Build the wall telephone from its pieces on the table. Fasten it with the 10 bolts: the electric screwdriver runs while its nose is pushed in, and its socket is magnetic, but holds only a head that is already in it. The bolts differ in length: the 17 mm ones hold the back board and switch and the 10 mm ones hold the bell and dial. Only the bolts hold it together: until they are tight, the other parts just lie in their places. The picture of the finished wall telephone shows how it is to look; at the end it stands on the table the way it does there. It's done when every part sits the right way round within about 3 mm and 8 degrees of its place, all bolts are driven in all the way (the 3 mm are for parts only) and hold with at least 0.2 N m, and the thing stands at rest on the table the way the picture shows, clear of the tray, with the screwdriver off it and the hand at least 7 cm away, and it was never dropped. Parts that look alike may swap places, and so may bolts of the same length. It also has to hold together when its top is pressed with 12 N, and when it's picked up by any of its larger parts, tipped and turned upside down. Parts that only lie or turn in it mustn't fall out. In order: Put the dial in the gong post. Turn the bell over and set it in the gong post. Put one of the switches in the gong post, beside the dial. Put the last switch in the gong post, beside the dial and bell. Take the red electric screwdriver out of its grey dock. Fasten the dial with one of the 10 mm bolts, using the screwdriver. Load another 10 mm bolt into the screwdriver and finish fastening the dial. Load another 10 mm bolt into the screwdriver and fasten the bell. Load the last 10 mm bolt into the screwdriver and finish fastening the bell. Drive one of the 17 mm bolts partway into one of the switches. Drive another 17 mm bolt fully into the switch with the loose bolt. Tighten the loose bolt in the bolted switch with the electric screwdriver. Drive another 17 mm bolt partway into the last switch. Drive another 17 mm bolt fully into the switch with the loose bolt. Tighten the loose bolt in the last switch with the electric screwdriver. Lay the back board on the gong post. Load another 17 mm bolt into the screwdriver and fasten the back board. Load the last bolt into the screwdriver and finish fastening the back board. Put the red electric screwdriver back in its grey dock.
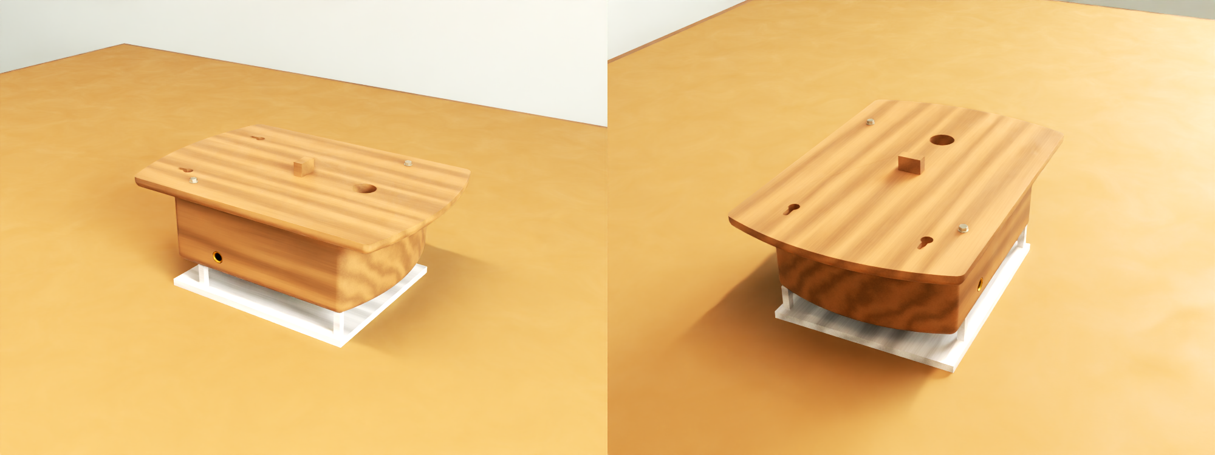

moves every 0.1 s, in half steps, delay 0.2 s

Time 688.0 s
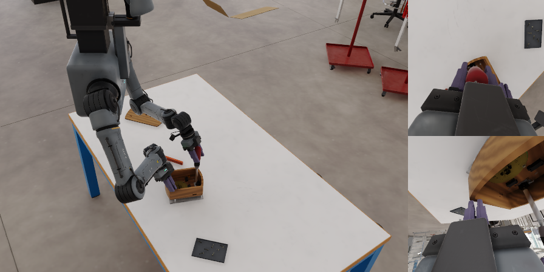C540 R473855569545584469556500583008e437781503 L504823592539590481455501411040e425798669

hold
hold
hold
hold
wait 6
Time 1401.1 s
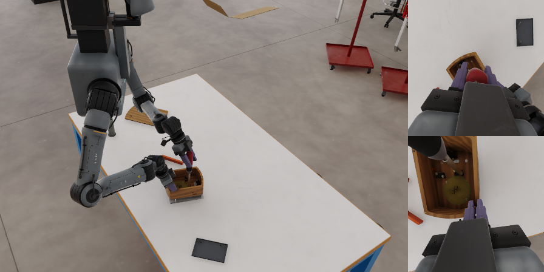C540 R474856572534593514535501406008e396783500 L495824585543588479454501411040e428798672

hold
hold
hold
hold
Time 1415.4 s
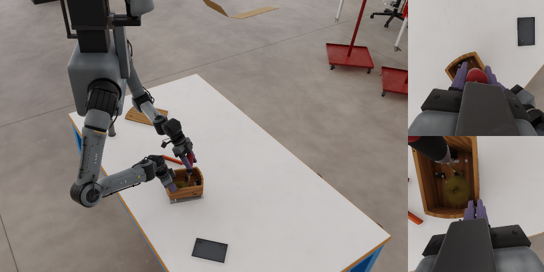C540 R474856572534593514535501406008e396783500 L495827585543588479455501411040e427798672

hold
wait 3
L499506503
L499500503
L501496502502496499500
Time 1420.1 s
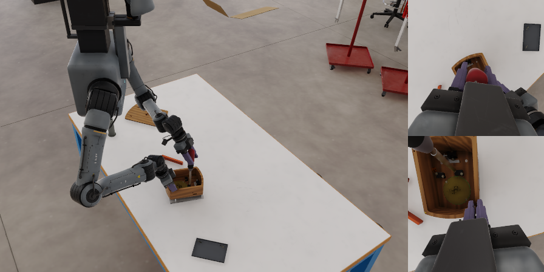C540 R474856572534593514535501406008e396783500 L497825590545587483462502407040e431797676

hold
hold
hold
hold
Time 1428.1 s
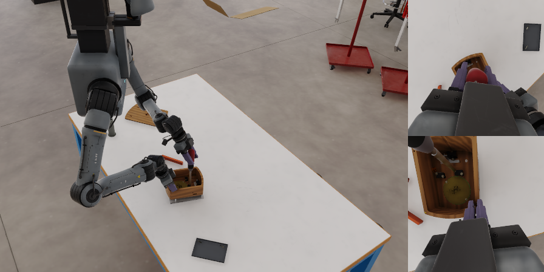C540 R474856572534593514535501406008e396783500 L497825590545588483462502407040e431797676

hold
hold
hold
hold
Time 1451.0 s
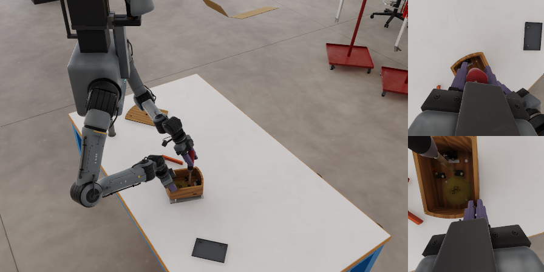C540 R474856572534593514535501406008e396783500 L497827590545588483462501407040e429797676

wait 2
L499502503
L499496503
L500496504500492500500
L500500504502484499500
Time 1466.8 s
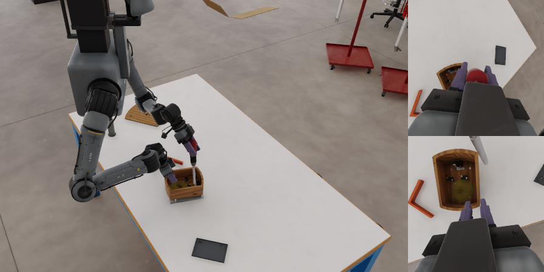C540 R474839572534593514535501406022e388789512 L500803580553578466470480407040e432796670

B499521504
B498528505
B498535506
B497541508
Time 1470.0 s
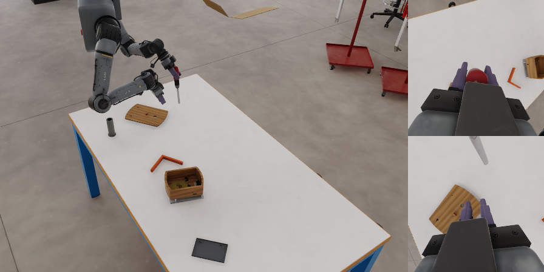C540 R448839732531593520552501415022e376789657 L472803745558578477488480403040e389796820

hold
hold
hold
hold
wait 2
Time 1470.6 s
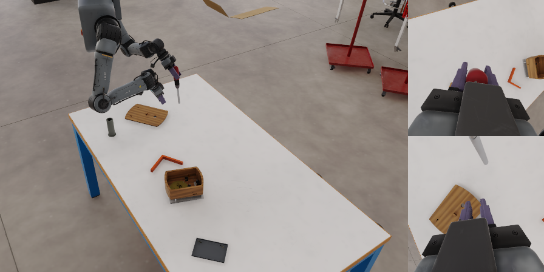C540 R448839732531593520552501415022e376789657 L472803745558578477488480403040e389796821

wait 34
R501500497500502500500
R501500489498508501500
R501498478496516501500
R500496464496526501500
R500496451494536502500
R500494439492546503500
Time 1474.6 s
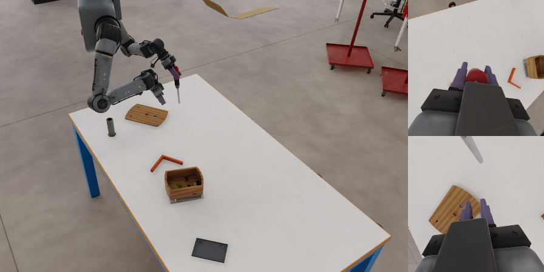C540 R448839729532593516544500410022e373789657 L472803745558578477488480403040e388796820

R498494433492552503500
R497492429491554503500
R500492426491554503500
R499494429491552503500
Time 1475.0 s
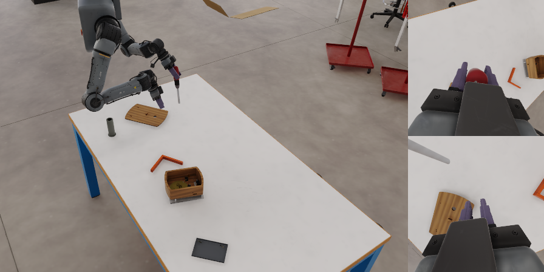C540 R448838715533594499510495401022e363788661 L472803745558578477488480403040e388796820

R501494428490552501500
R505494427492550501500
R508496425494546502500
R514496423497540503500
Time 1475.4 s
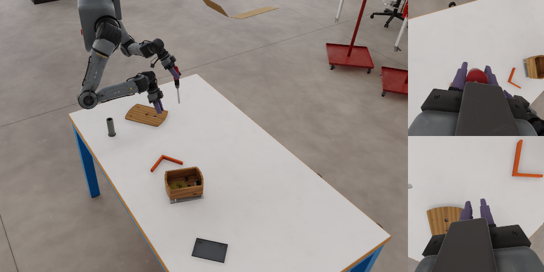C540 R448836698526594480470489405022e357788666 L472803745558578477488480403040e388796821

R521496419501534504500e492526587
R528496414505528502500
R533498411507522502500
R538496407509520501500
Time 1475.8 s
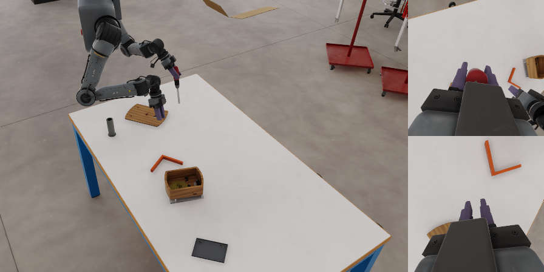C540 R451835680517595474444488418022e356794685 L472803745558578477488480403040e388796821

R538496407509522501500
R536496407506522500500
R533496406506520500500
R535498405507520502500
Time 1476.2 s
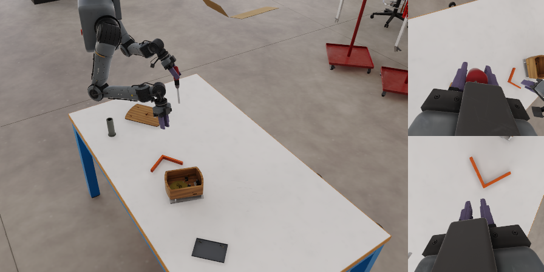C540 R459835660511597479431492428022e372800700 L472803745558578477488480403040e388796821

R538498407507520502500
R538500407509522501500
R537502409509522501500
R539500411506520500500
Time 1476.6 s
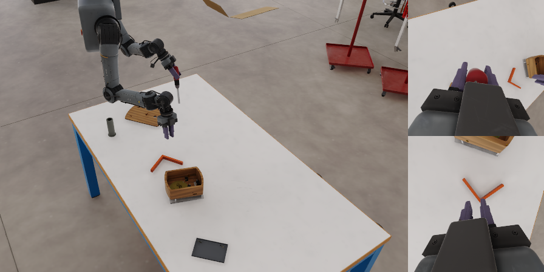C540 R466835639507599484420496440022e392802696 L472803745558578477488480403040e388796821

R540498412506520500500
R537498411509522501500
R537498411509522501500
R537498411507520502500
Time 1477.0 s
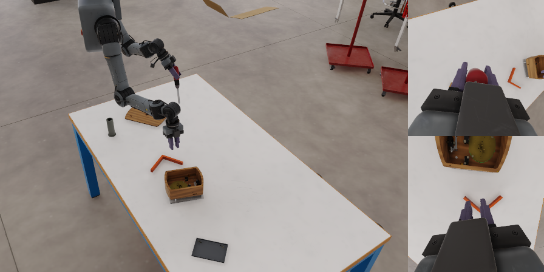C540 R474836620503600491411499454022e407798682 L472803745558578477488480403040e388796821

R536498414507520502500
R534498421506518500500
R529496431506516500500
R521498451504512501500
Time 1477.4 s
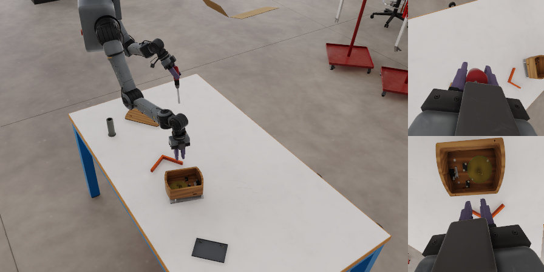C540 R481836601501600498405500469022e420788666 L472803745558578477488480403040e388796821

R514498468502508499500
R507500485
hold
hold
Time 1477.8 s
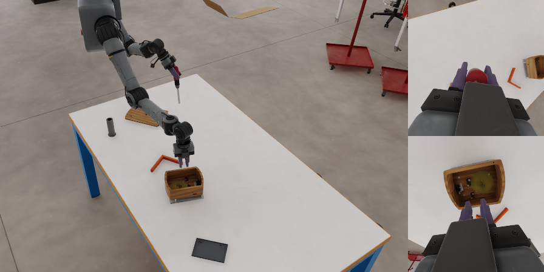C540 R485836591500600501403501477022e425782658 L472803745558578477488480403040e388796821

hold
hold
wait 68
L499496503
R499502509498496501500 L496484512
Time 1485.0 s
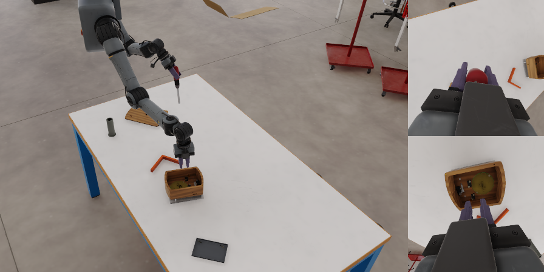C540 R485836591501600501403501477022e425782658 L472803745558578477488480403040e388796821

R499504522496490501500 L494468525
R498512543496482499500 L490448546
R497516558493472498500 L488434557
R495522573489466499500 L488436553
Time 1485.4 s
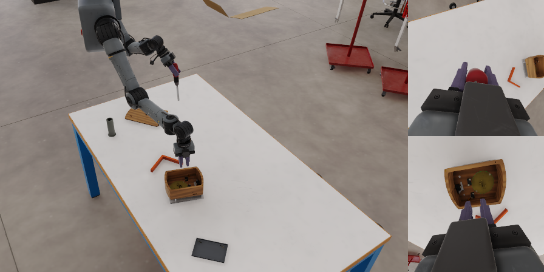C540 R485837595501600498405500469022e422786663 L471796751558578477488480403040e389796824

R496524582487462500500 L490448539
R496522586487458500500 L494468521
R496520586489458499500 L501488508
R497520585489460499500 L501498502
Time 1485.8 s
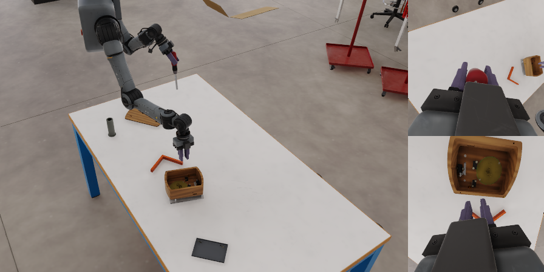C540 R484841613503599489418496443022e412795675 L468785760558578477488480403040e389795826

R498520587487458500500
R497520590489458499500
R493520591492460501500
R485518587492460501500
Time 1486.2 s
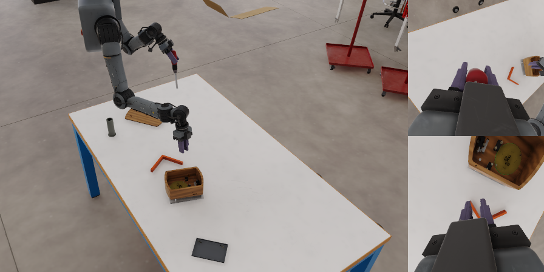C540 R484846633508598482440490421022e398800683 L468785760558578477488480403040e389795826

R477518586494460502500
R465516584498462505500
R458514582501462504500
R456512581502462506500e453502531
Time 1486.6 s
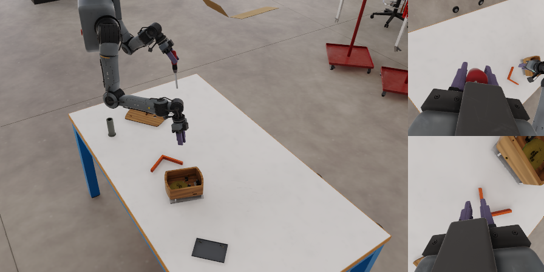C540 R478850653512597480467484407022e385801686 L468785760558578477488480403040e389795826

R453512579503464508500
R453510578503464508500
R451512578502462506500
R451512578502462506500
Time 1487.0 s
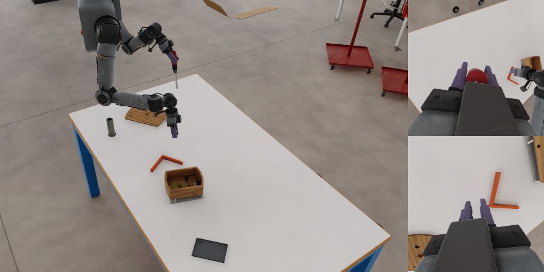C540 R468852671512598484496485401022e374800692 L468785760558578477488480403040e389796826

R451512578503464508500
R454512581503464508500
R453512584502464506500
R450510583502462506500
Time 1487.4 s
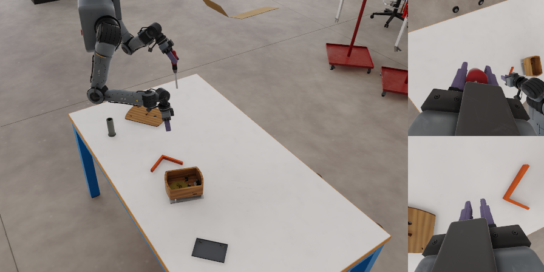C540 R457855689512599489525486404022e363798690 L468785760558578477488480403040e389796826

R449508581503462508500
R450512583503464508500
R451514584503464508500
R449514581503464508500
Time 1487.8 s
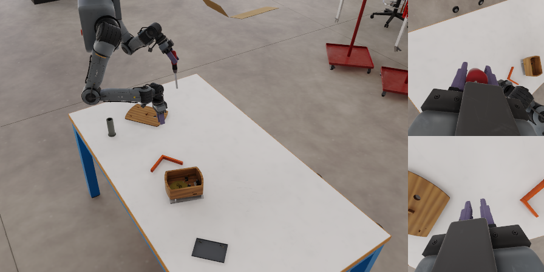C540 R445857708509599493552489415022e359795682 L468785760558578477488480403040e389796826

R449514581504462507500
R452514582502462506500 L500498500
R452514582502464506500
R454512581503464508500
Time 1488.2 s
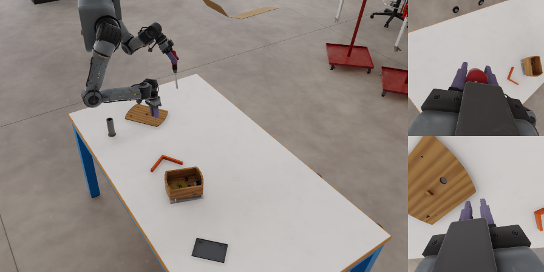C540 R434860727506600497574493433022e363794675 L468785760558578477488480403040e390795826

R453512584503464508500
R454510577502466506500
R462508562502472506500
R472506543501480504500
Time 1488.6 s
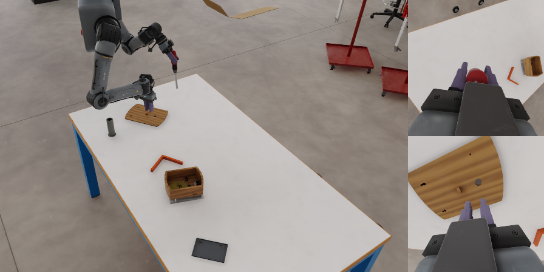C540 R423862744502600499590498456022e371797676 L468785760558578477488480403040e390795826

R483504529503486503500
R494504513
hold
R500500500500500500500
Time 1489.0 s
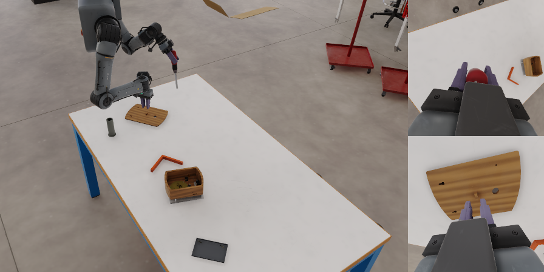C540 R419864751500600500594501466022e373798679 L468785760558578477488480403040e390796826

hold
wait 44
R500506500
R501514502
R504524501
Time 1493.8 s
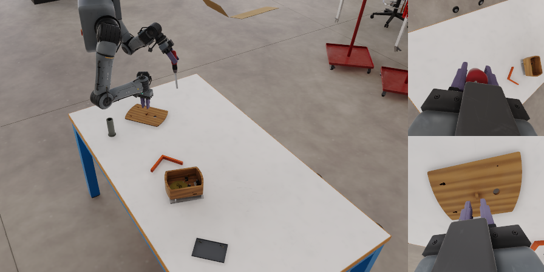C540 R418864751499600500594501466022e373798678 L468785760558578477488480403040e389796826

R504532499e545502484
R503538497
R503538497
R501532497500500500500
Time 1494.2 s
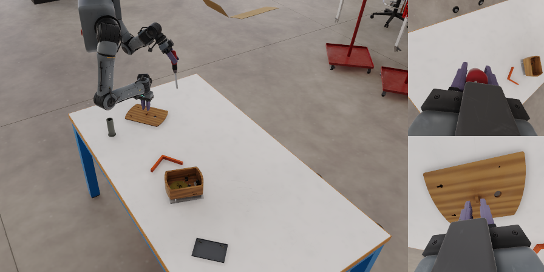C540 R419870751500600500594500466022e383798675 L468785760558578477488480403040e390795826

R499524498
R500514500
R502508499500500500500
hold
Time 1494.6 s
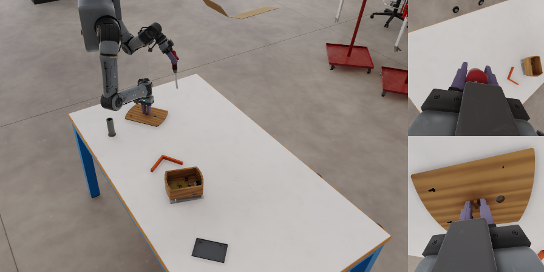C540 R419876751500600500594500467022e388798673 L468785760558578477488480403040e389795826

R500502500
hold
hold
hold
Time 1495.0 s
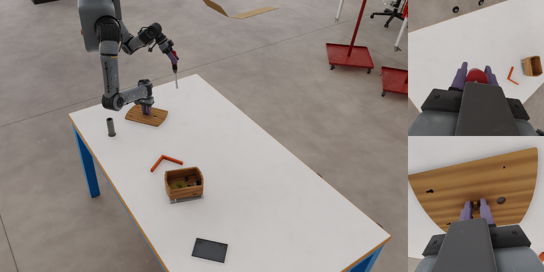C540 R419877751500600500594500467022e389798673 L468785760558578477488480403040e389795826

hold
hold
R500500500500500500478
hold
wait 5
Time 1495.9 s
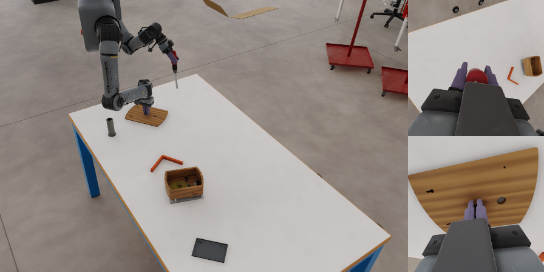C540 R419877751500600500594500467007e389798673 L468785760558578477488480403040e389795826

hold
R500498500
R500490500
R501478502
R499464503
R501448502
R498436501
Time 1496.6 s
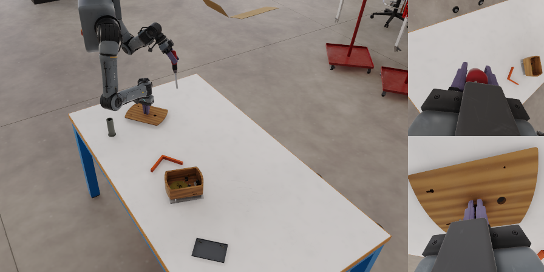C540 R419873751500600500594500467007e384798674 L468785760558578477488480403040e389795826

R498432501
R501430502
R503430503
R503438501
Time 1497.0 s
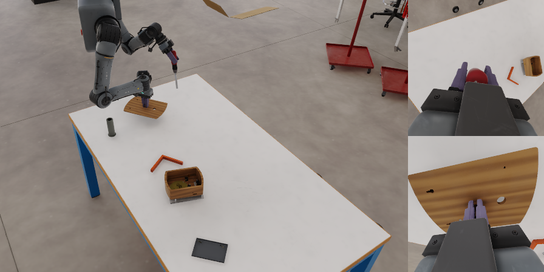C540 R419858751500600500594500467007e367798685 L468785760558578477488480403040e389795826

R502448499
R502464499
R502478499
R502488499
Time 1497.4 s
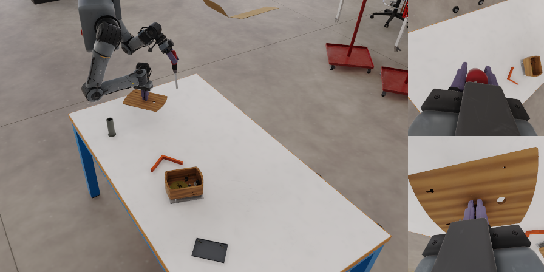C540 R419847751500600500594500467007e357795694 L468785760558578477488480403040e389795826

hold
hold
hold
hold
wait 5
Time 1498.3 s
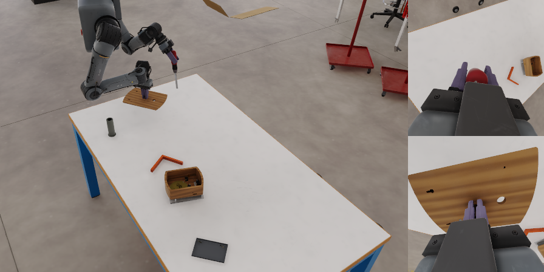C540 R419845751500600500594500467007e356795695 L468785760558578477488480403040e389795826

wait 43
R504498492499502498500
R506496481497506499500
R510492463497510497500
R515490446496516493500
R521488425493522492500e482488472
R525484411493524492500
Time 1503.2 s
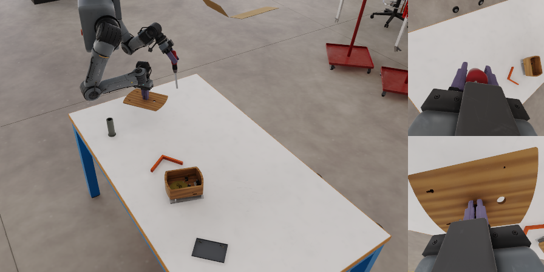C540 R421845745502600498592498461007e354794691 L468785760558578477488480403040e389795826

R526482409493526492500
R527484406492528490500
R529484406492528488500
R528486404490528491500
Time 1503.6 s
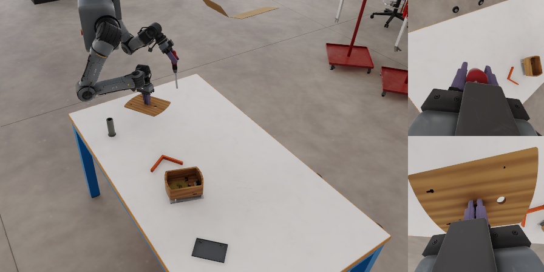C540 R426841726507599492582490444007e349790685 L468785760558578477488480403040e389795826

R526486404492528490500e481488494
R527486406492528490500
R525484405490526491500
R525484407490528491500
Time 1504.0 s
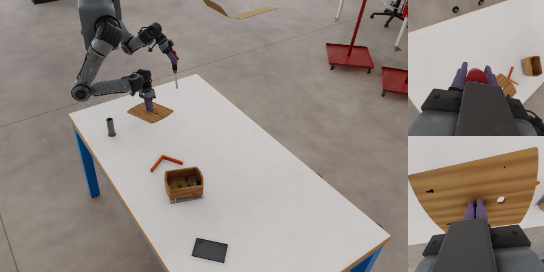C540 R433839704512598484567480429007e344788684 L468785760558578477488480403040e389795826

R525484407492528490500
R525482405492528490500
R526482404490528491500
R530482403490528491500
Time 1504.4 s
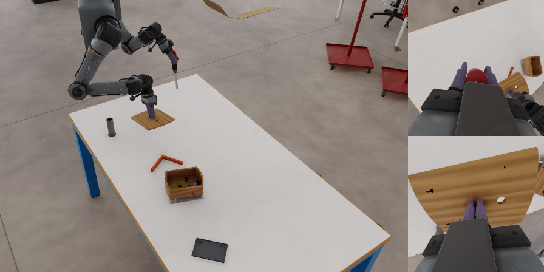C540 R438836683514596476549472417007e343788686 L468785760558578477488480403040e389795826

R530482403492528490500
R525484407494530489500
R523488407496534489500
R523492406498536488500
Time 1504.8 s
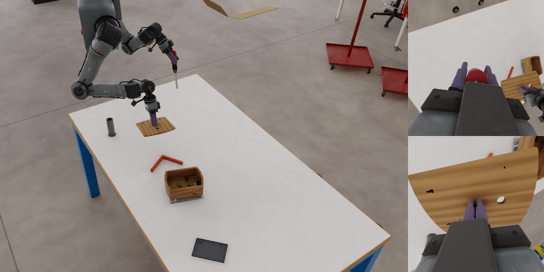C540 R444832661515593467528464411007e349791690 L468785760558578477488480403040e389795826

R523494406502540489500
R520494404504542488500
R519498407506544487500
R518498403506544487500
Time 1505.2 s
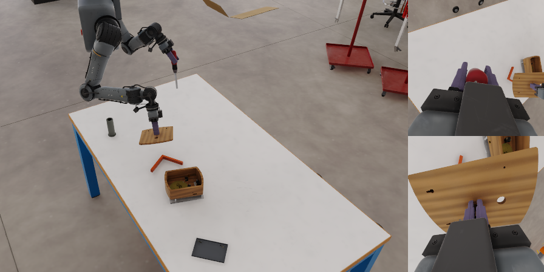C540 R449831640513592464497464407007e362797694 L468785760558578477488480403040e389795826

R518498405506544487500
R519496407506544487500
R523500412507544489500
R532504419509546490500
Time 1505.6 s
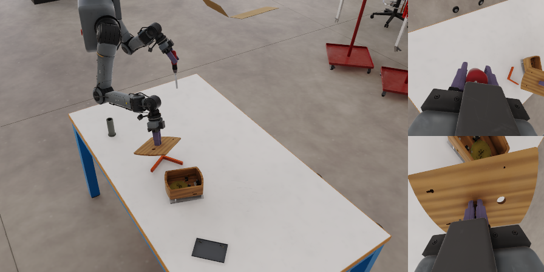C540 R452831619510593466463471412007e378801689 L468785760558578477488480403040e389795826

R542512431514546493500
R551520446517546494500
R562526460520546495500
R569530468522546497500
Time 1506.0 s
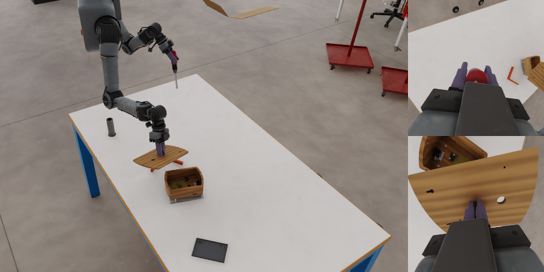C540 R459833602505596472432483428007e394798677 L468785760558578477488480403040e389795826

R573530473523546499500
R574530475523544499500
R565532480520540497500
R554534484516532499500
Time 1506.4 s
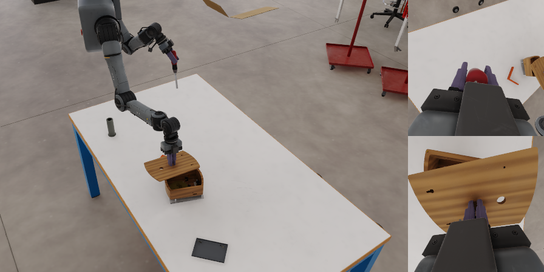C540 R474840594499599489411494455007e414790665 L468785760558578477488480403040e389795826

R537534490510522499500
R523530492504512499500
R511526496502506499500
R504516499
